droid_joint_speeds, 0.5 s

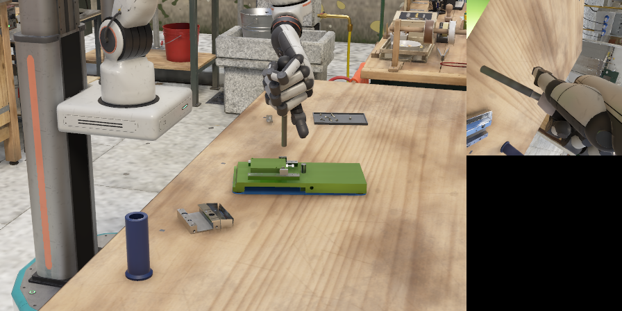R joints 28 27 88 -79 56 -6, 561 -496 971, -51 -69 -51, 86 -43 -28, 0, tips 93 136 112, 31 54 98, 8 52 83, -16 51 79, -41 61 92. Torso joints 412. Base. Camera 951 -1918 1415, -27 90 -34, 96 29 0

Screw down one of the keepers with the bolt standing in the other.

[-0.05, 0.01, 0.13, -0.10, -0.04, 0.18, 1.00, 0.000, 0.000, 0.000, 0.000, 0.000, 0.000, 0.000, 0.000, 0.000, 0.000, 0.000, 0.000, 0.000, 0.000, 0.000, 0.000, 0.000, 0.000, 0.000]
